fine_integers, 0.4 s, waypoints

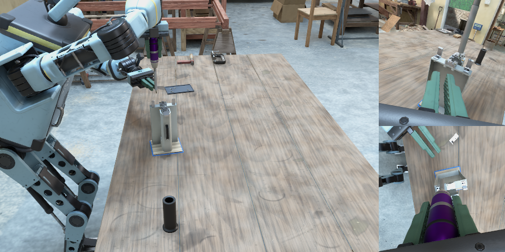R 449 -5 375, 0 0 -100, 98 17 0, 32. L 431 70 209, 56 -81 -15, -82 -57 -1, 9. Base. Camera 533 -1384 831, 3 87 -49, 100 -4 -1
44892,-457,37539,-20177,-24035,18,3194,43119,7043,20909,17761,-9441,15409,873,0,0,0

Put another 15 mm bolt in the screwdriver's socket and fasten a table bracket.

43939,-4226,35865,-20171,-24012,16,26,44545,15991,17660,20001,-11308,13406,937,2,-17,0
